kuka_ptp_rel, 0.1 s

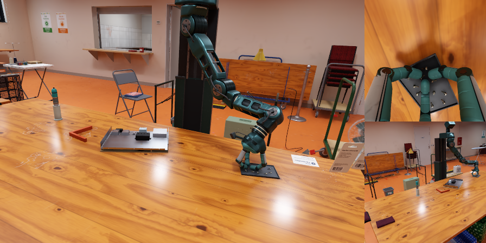R joints -54 33 52 -39 -100 -75, 389 311 3, -3 -6 -100, -60 80 -3, 15, tips 0 -16 137, 14 8 136, -13 8 137. Torso joints 686. Base. Camera 1263 180 494, -93 -17 -34, -19 98 5

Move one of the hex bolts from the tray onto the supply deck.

PTP_REL {A1 0.02, A2 0.14, A3 -0.45, A4 0.04, A5 0.25, A6 0.18}
GRIP(15.4)
